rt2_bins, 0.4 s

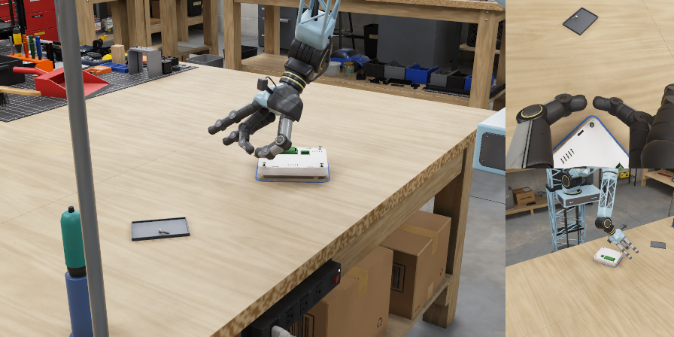R 715 136 79, 11 64 -76, 99 -14 3, 8, tips 0 -17 158, 30 125 157, 0 15 160, -30 124 157. Camera -187 1253 602, 59 -72 -36, -78 -63 -1

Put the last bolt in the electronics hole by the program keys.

0 124 157 128 79 129 76 240 128 128 128 128 128 128 128 128 128 128 128 128
